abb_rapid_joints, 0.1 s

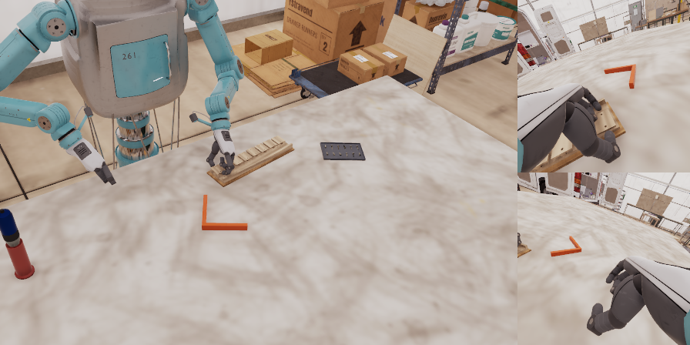R joints 10 60 -16 123 51 -53 46, 445 -259 111, 0 41 -91, 100 0 0, 30, tips 16 16 107, 16 78 108, 6 43 74. L joints 18 23 -40 107 3 -55 61, 487 78 14, 14 -40 -91, -99 -10 -12, 30, tips 16 -16 107, 16 -78 107, 7 -44 74. Torso joints 291. Base. Camera 1553 -586 1060, -61 47 -64, 58 82 6
T_ROB_R: MoveAbsJ [9.6,60.2,-16.3,123.3,50.6,-52.5,46.4], vmax, fine, tool0;
T_ROB_R: g_MoveTo 29.7;
T_ROB_R: Set_thumb [16.0,16.0,107.2];
T_ROB_R: Set_index [15.9,78.0,107.7];
T_ROB_R: Set_middle [5.7,43.5,73.8];
T_ROB_L: MoveAbsJ [18.5,23.0,-39.8,106.9,3.0,-54.6,61.2], vmax, fine, tool0;
T_ROB_L: g_MoveTo 29.7;
T_ROB_L: Set_thumb [15.9,-16.1,107.2];
T_ROB_L: Set_index [15.9,-78.0,107.3];
T_ROB_L: Set_middle [6.6,-43.6,74.4];
Set_torso [290.5];
Set_base [0.0,0.0,0.0];

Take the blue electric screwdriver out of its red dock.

T_ROB_R: g_MoveTo 29.9;
T_ROB_R: Set_thumb [15.2,16.1,107.5];
T_ROB_R: Set_index [15.7,77.9,107.9];
T_ROB_R: Set_middle [5.7,43.5,73.9];
T_ROB_L: MoveAbsJ [18.6,23.1,-39.7,107.4,3.2,-55.2,61.1], vmax, fine, tool0;
T_ROB_L: g_MoveTo 29.8;
T_ROB_L: Set_thumb [15.5,-16.1,107.4];
T_ROB_L: Set_index [15.8,-78.1,107.3];
T_ROB_L: Set_middle [6.6,-43.6,74.5];
